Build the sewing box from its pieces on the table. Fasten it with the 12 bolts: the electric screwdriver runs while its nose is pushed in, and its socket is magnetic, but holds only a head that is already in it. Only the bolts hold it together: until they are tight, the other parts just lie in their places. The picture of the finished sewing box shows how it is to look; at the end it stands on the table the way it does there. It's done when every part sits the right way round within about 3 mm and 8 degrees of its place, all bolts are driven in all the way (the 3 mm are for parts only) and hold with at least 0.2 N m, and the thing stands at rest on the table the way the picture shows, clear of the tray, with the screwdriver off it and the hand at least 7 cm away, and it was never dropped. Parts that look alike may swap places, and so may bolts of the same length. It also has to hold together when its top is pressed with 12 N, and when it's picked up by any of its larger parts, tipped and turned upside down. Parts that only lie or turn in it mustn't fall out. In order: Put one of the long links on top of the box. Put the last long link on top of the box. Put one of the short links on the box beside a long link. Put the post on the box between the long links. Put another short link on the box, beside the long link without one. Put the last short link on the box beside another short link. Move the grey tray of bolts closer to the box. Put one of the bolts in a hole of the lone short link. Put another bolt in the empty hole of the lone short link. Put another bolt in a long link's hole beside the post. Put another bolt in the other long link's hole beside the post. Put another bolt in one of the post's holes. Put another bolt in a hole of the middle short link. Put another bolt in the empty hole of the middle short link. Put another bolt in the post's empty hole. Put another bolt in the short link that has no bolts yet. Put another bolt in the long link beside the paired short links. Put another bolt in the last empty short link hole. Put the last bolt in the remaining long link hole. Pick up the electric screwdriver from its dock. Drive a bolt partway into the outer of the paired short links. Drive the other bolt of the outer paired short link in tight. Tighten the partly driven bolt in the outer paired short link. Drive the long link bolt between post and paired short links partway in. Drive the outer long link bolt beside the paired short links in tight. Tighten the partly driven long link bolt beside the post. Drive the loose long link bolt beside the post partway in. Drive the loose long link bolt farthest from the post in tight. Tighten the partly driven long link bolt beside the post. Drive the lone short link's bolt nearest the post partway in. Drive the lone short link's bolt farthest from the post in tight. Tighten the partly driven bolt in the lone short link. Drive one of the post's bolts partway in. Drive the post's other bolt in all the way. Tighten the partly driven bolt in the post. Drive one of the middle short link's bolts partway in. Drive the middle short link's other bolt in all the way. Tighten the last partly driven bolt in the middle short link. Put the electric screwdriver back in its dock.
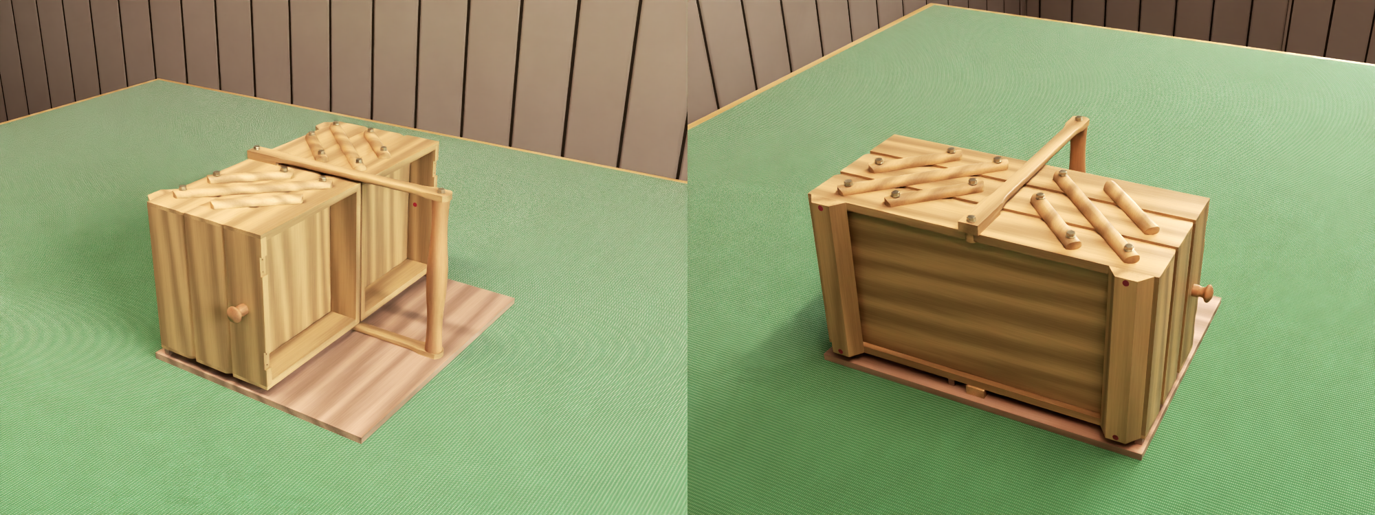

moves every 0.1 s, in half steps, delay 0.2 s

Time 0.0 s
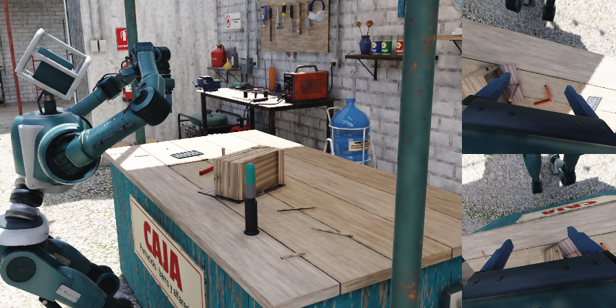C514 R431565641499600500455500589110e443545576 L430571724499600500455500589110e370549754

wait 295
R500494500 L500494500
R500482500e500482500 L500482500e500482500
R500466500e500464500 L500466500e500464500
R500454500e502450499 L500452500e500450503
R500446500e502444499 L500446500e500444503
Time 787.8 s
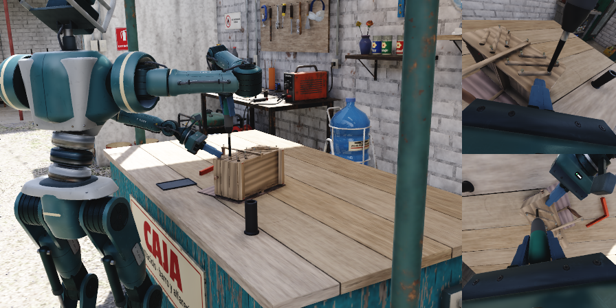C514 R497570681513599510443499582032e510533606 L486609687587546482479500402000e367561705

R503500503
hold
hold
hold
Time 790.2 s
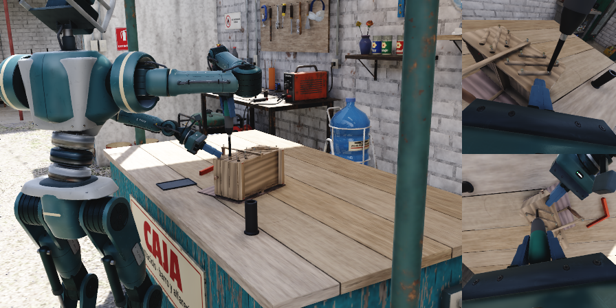C514 R497571681513599509443500582032e510533607 L486609687587546482479500402000e367561705

hold
hold
hold
R503510500
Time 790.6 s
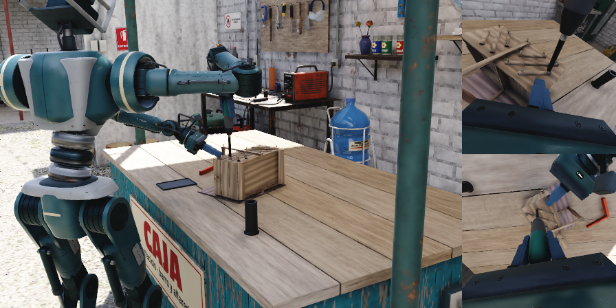C514 R497571681513599510443499582032e510533606 L486609687587546482479500402000e367561705

hold
hold
hold
R503510500
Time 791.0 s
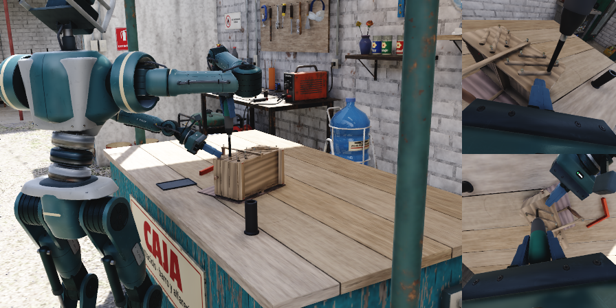C514 R497571681513599510443499582032e510533606 L486609687587546482479500402000e367561705

hold
R501510502
hold
hold
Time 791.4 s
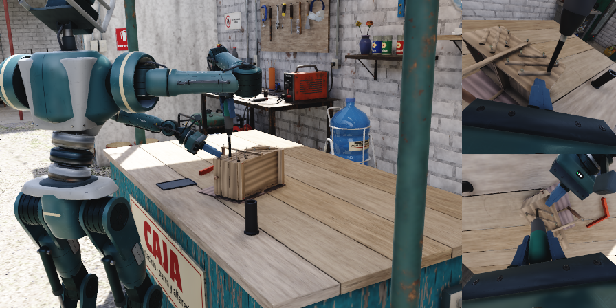C514 R497571681513599510443499582032e510533607 L486609687587546482479500402000e367561705

R503510500
hold
R502510499
hold
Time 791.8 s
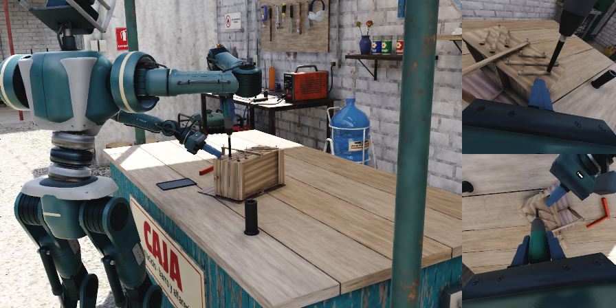C514 R497571681513599510443500582032e510533607 L486609687587546482479500402000e367561705

hold
R503510500
hold
hold
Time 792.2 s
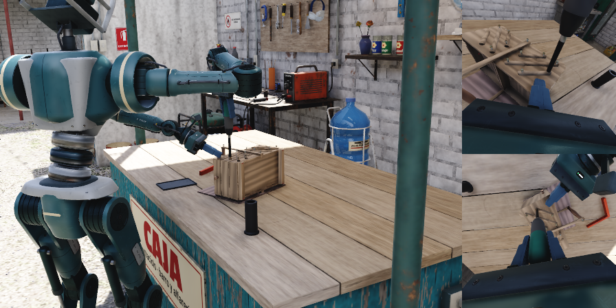C514 R497571681513599510443499582032e510533606 L486609687587546482479500402000e367561705

R502510499
hold
R501512502
hold
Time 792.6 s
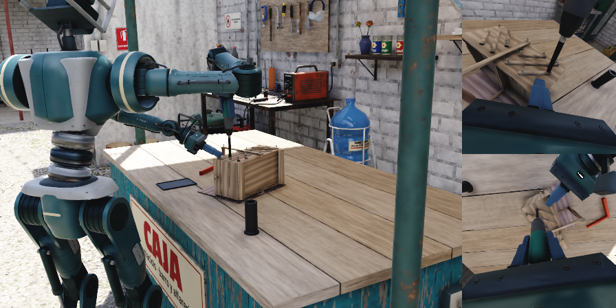C514 R497571681513599510443499582032e510533606 L486609687587546482479500402000e367561705

hold
hold
R503510500
hold
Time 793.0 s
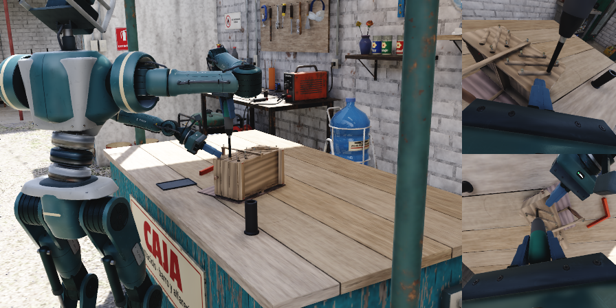C514 R497571681513599510443500582032e510533607 L486609687587546482479500402000e367561705

hold
hold
R503510500
hold
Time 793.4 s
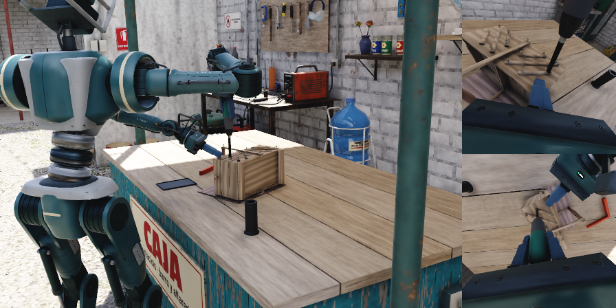C514 R497572681513599510443500582032e510533607 L486609687587546482479500402000e367561705

hold
hold
hold
R503510500
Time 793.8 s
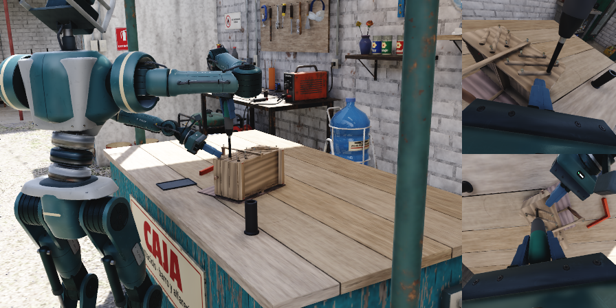C514 R497572681513599510443500582032e510533606 L486609687587546482479500402000e367561705

hold
hold
hold
hold
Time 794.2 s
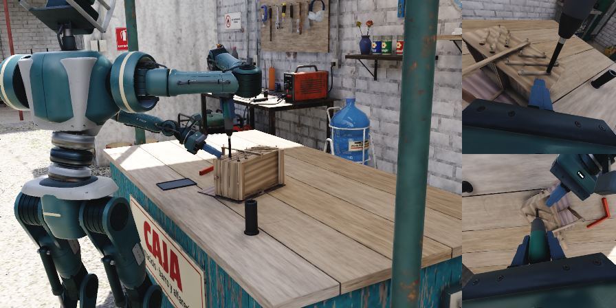C514 R497572681513599510443500582032e510533606 L486609687587546482479500402000e367561705

hold
hold
hold
hold
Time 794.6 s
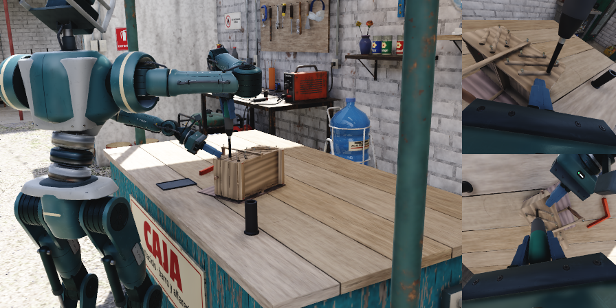C514 R497572681513599510442500582032e510533606 L486609687587546482479500402000e367561705

hold
R502510499
hold
hold
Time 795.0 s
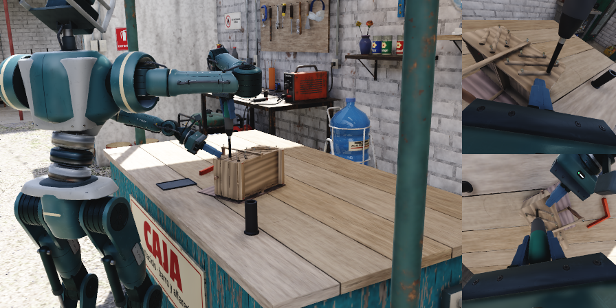C514 R497572681513599510443499582032e510533606 L486609687587546482479500402000e367561705

R503510500
hold
hold
hold
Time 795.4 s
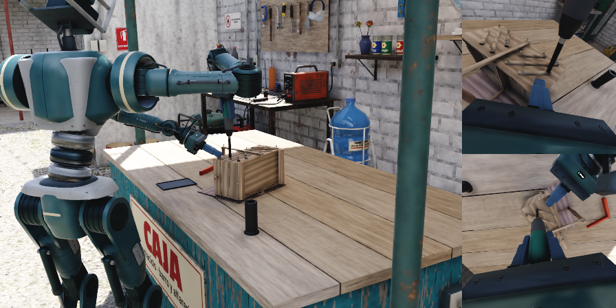C514 R497572681513599510443499582032e510533606 L486609687587546482479500402000e367561705

hold
hold
hold
hold
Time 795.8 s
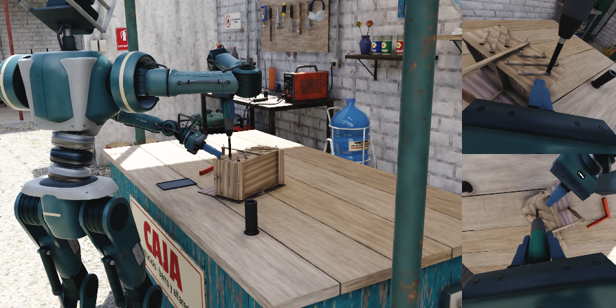C514 R497572681513599510443499582032e510533606 L486609687587546482479500402000e367561705

hold
hold
hold
R501504502
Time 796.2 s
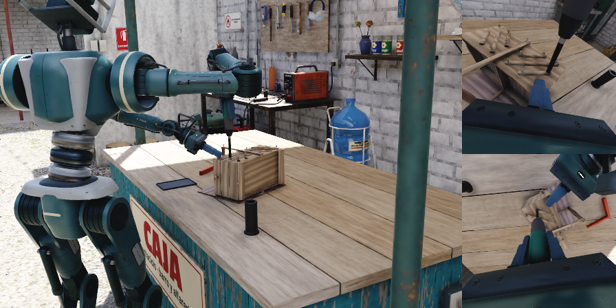C514 R497572681513599510443499582032e510533606 L486609687587546482479500402000e367561705

R501496502
R503496500
R503502500
R502506499
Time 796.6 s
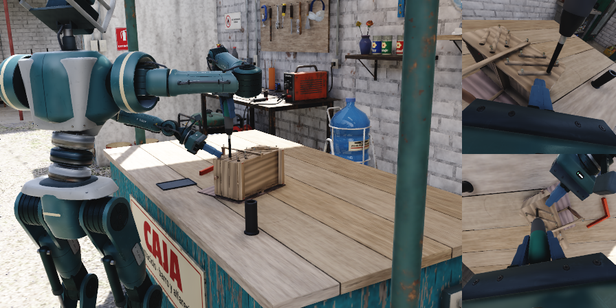C514 R497571681513599509443500582032e510533607 L486609687587546482479500402000e367561705

R500512500
R500514500
R500514500
hold
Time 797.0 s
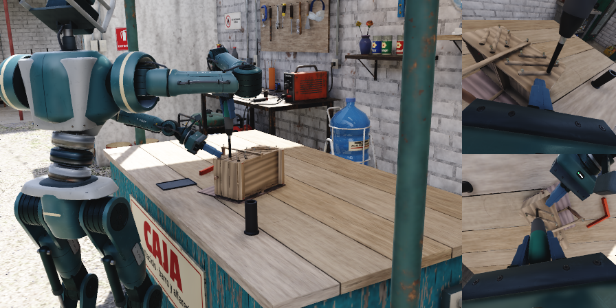C514 R497572681513599510443500582032e510533606 L486609687587546482479500402000e367561705

R501512502
hold
hold
hold
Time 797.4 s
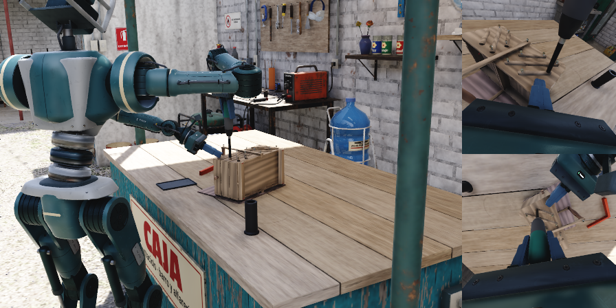C514 R497572681513599509443500582032e510533607 L486609687587546482479500402000e367561705

hold
hold
hold
hold
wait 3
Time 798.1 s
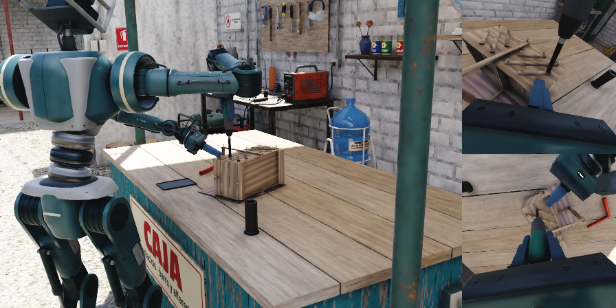C514 R497572681513599509443500582032e510533607 L486609687587546482479500402000e367561705

hold
R502510499
R502488499
R503460500
R503456503
R498464507
R498484525e500490527
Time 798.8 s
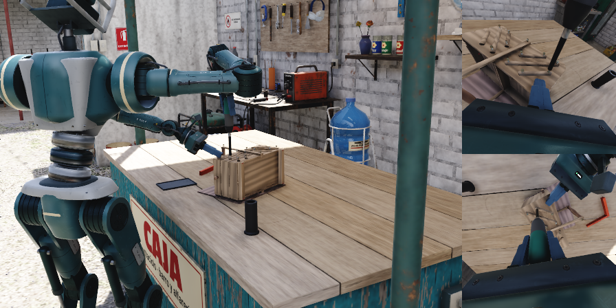C514 R497566681513599509443500582032e510532608 L486609687587546482479500402000e367561705

R500496548
R502502560
R502506560
R501504547
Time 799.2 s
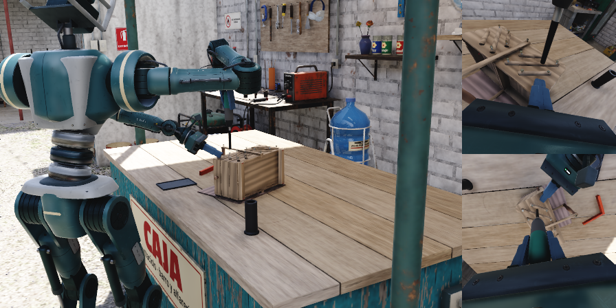C514 R497565689513599509443500582032e510532616 L486609687587546481479500402000e367561704

R502502530
R502498514
hold
hold
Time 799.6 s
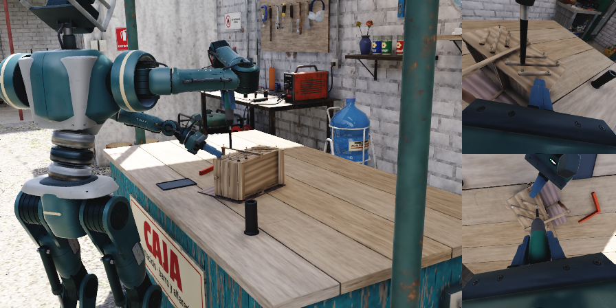C514 R498566697513599509443500582032e509532623 L486609687587546482479500402000e367561704

hold
hold
hold
hold
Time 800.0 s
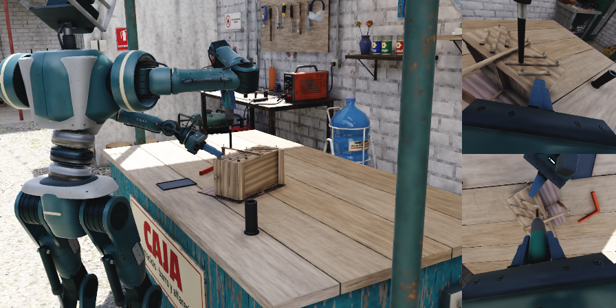C514 R498565697513599509443500582032e509532623 L486609687587546482479500402000e367561704

hold
hold
hold
hold
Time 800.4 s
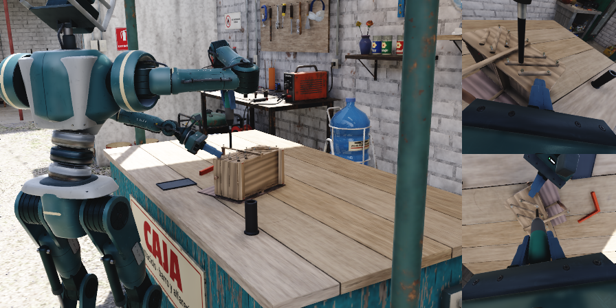C514 R498565697513599509443500582032e509532623 L486609687587546482479500402000e367561704

hold
hold
hold
hold
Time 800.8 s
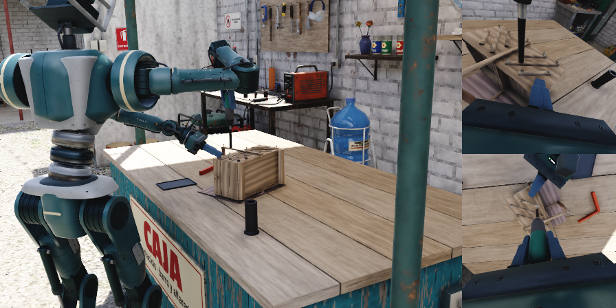C514 R498565697513599509443500582032e509532623 L486609687587546482479500402000e367561704

hold
hold
hold
hold
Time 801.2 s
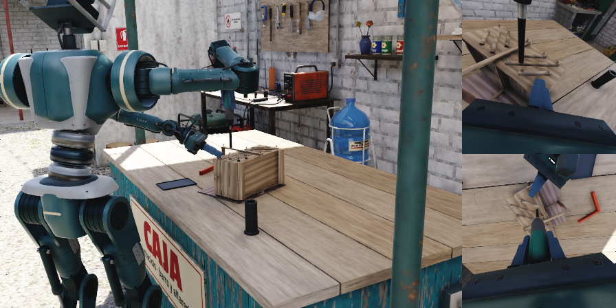C514 R498565697513599509443500582032e509532623 L486609687587546482479500402000e367561704

hold
hold
hold
hold
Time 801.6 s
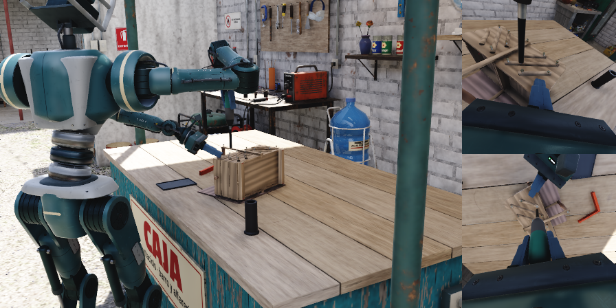C514 R498565697513599509443500582032e509532623 L486609687587546482479500402000e367561704

hold
hold
hold
hold
hold
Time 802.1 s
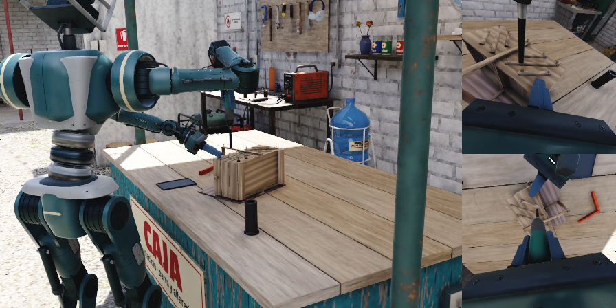C514 R498565697513599509443500582032e509532623 L486609687587546482479500402000e367561704

hold
hold
hold
hold
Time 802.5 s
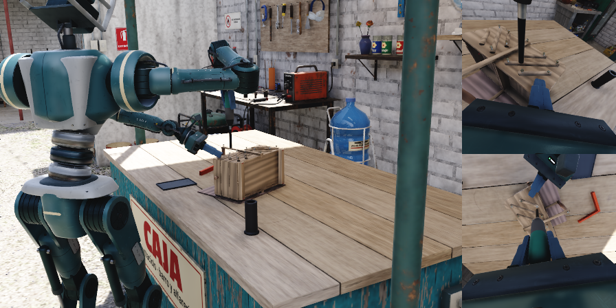C514 R498565697513599509443500582032e509532623 L486609687587546482479500402000e367561704

hold
hold
hold
hold
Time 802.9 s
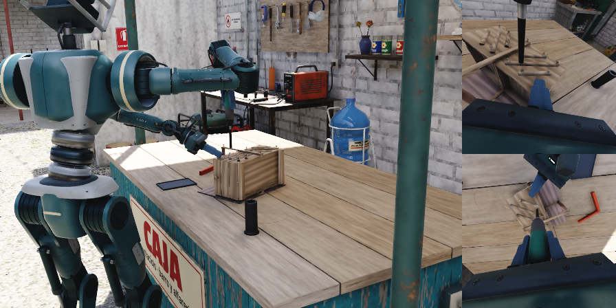C514 R498565697513599509443500582032e509532623 L486609687587546482479500402000e367561704

hold
hold
R497502500
R495510497
R492516497
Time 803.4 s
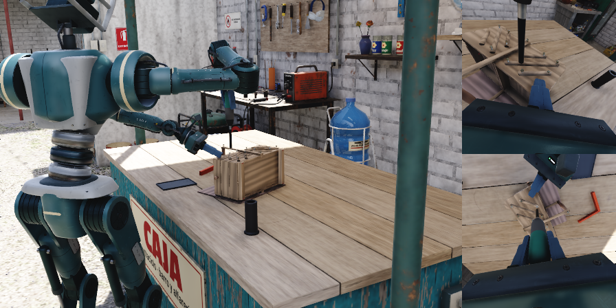C514 R498565697513599509443500582032e509532623 L486609687587546482479500402000e367561704

R495516497
R496512498
R499506498
R500504500
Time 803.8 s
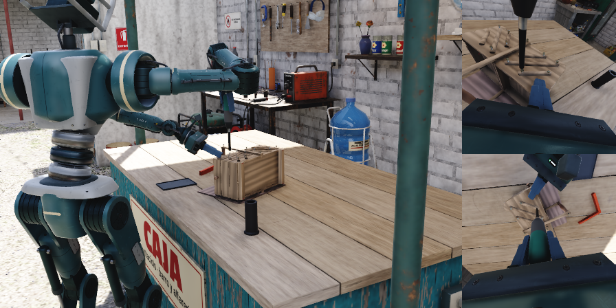C514 R496569696513599509443500582032e509533622 L486609687587546482479500402000e367561704

hold
R498502501
R498504501
R498506501
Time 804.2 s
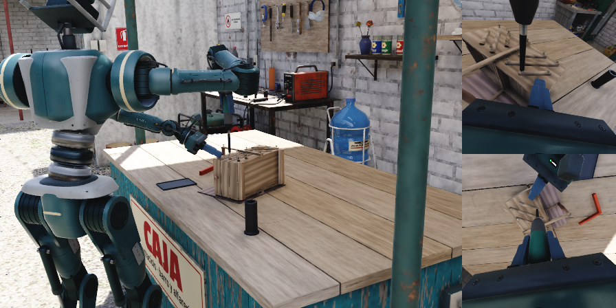C514 R496569696513599509443500582032e509533622 L486609687587546482479500402000e367561704

R500508500
R500508500
R503508500
R503510500
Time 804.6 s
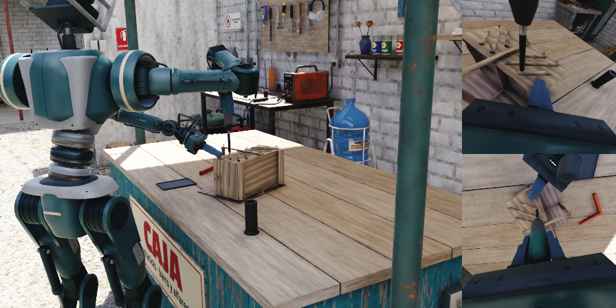C514 R496570696514599509443500582032e509533622 L486609687587546482479500402000e367561704

R500512500
R500514500
R500512500
R501512502
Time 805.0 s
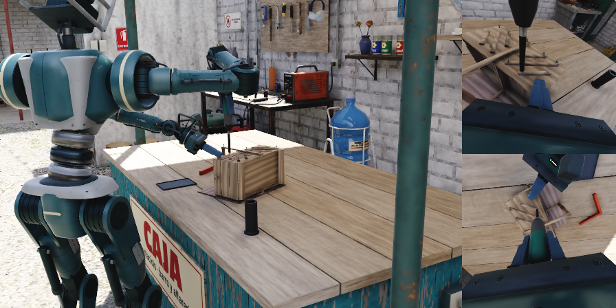C514 R496571696514599509443500582032e509534622 L486609687587546482479500402000e367561704

hold
hold
R502510499
R502512499
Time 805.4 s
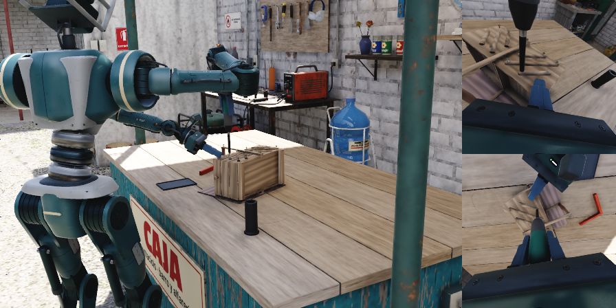C514 R496571696514599509443500582032e509534622 L486609687587546482479500402000e367561704

hold
hold
hold
hold
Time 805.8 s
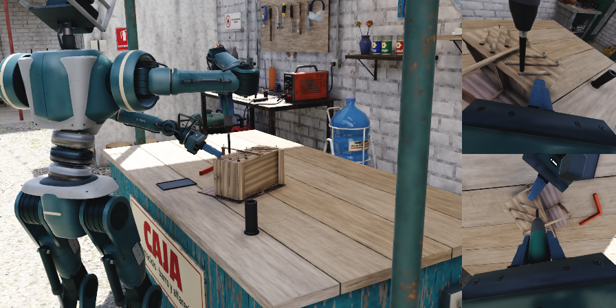C514 R496571696514599510443500582032e509534621 L486609687587546482479500402000e367561704

hold
hold
hold
R501510502
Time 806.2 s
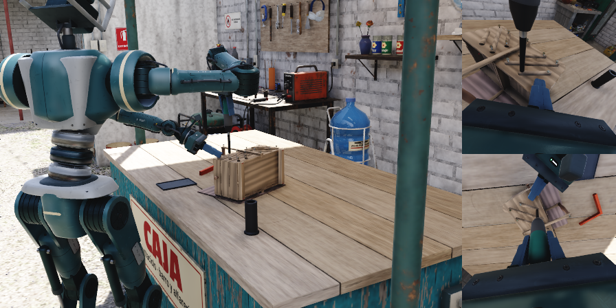C514 R496571696514599510443500582032e509534621 L486609687587546482479500402000e367561704

hold
hold
hold
R503512500
